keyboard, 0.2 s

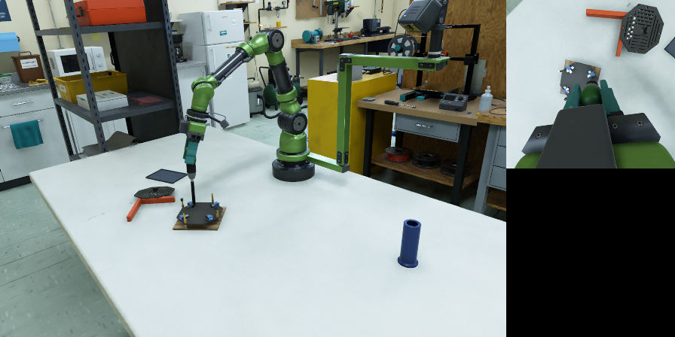R -230 400 1082, -30 95 -12, -29 3 96, 36. Camera 590, -2 38 92, 100 6 0

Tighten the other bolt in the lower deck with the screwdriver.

> d8 r3 w2 k1 j2 x36
